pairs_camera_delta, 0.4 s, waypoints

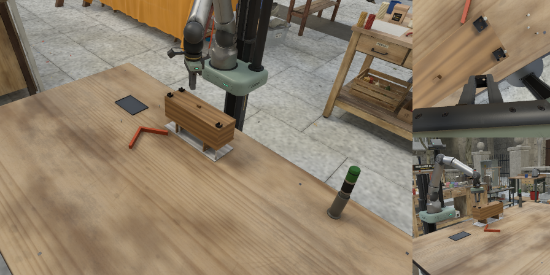R -59 -219 1262, -6 76 65, -27 -64 72, 19. Base. Camera 1620, 6 -76 -65

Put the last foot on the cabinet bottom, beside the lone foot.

position x=+67 y=+49 z=-53 rotation rx=-1.6 ry=+19.8 rz=+16.8 grip=-3 | base forward=+0 left=+0 turn_left=+0.0
